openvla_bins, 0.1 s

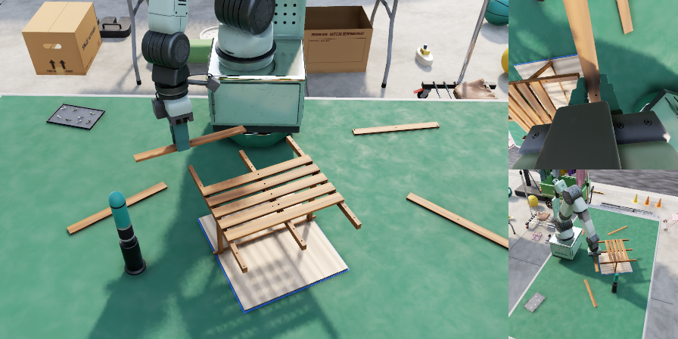R -166 -63 1101, 4 80 60, -41 -53 74, 23. Camera 910, 0 -73 -68

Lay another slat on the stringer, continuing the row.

146 130 122 128 128 128 0
